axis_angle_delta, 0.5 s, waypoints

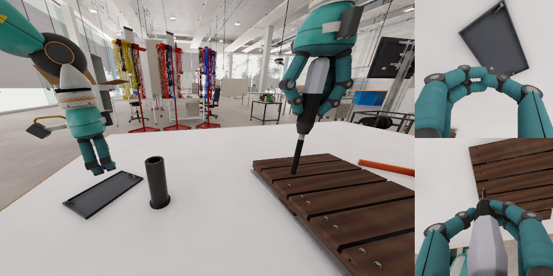R 450 -218 223, 1 -2 -100, 0 -100 2, 19, tips 0 -18 144, 12 17 146, -12 19 146. L 498 208 75, 1 -10 -99, 89 46 -4, 0, tips 0 4 129, 12 -4 130, -12 -2 130. Base. Head -4 20. Camera 197 -7 258, 94 -7 -34, -8 -100 0

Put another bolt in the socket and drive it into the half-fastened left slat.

right position: -1.1 4.4 0.4; rotation: 0.99 -0.03 0.14 10.4; gripper: 0.4; thumb: 0.0 2.8 -1.4; index: 0.0 -2.1 -1.0; middle: 0.0 -2.3 -1.0
left position: -3.6 -2.1 1.5; rotation: -0.20 -0.20 -0.96 55.4; thumb: 0.0 -0.5 -0.4; index: 0.0 0.5 -0.3; middle: 0.0 0.4 -0.2
base: 0.0 0.0 0.0
head: 0.1 0.0
